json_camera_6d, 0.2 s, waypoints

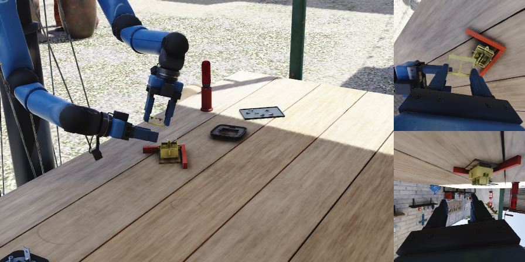R -135 11 1567, 88 20 44, -42 -15 90, 56. L -118 -35 1620, -25 95 17, 92 18 34, 53. Base. Camera 740, -2 -92 -39
{"right": {"position": [-0.135, 0.011, 1.567], "rotation": [-0.245, 0.968, 0.046, -0.416, -0.148, 0.897], "gripper": 0.056}, "left": {"position": [-0.118, -0.035, 1.620], "rotation": [-0.298, -0.239, 0.924, 0.921, 0.182, 0.344], "gripper": 0.053}, "base": [0.000, 0.000, 0.000]}

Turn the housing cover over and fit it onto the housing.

{"right": {"position": [-0.102, 0.026, 1.569], "rotation": [-0.381, 0.918, 0.106, -0.456, -0.287, 0.843], "gripper": 0.056}, "left": {"position": [-0.097, -0.017, 1.635], "rotation": [-0.158, -0.172, 0.972, 0.985, 0.046, 0.168], "gripper": 0.043}, "base": [0.000, 0.000, 0.000]}
